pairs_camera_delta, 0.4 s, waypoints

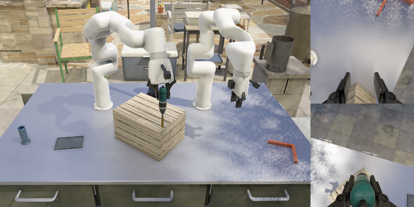R 33 -42 1180, 12 98 13, -96 15 -25, 34. L 417 -14 1389, 0 85 53, 18 52 -83, 50. Camera 976, 0 -85 -53

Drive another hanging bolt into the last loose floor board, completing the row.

R: position x=+0 y=+0 z=+1 grip=-34 | L: position x=+0 y=+0 z=+0
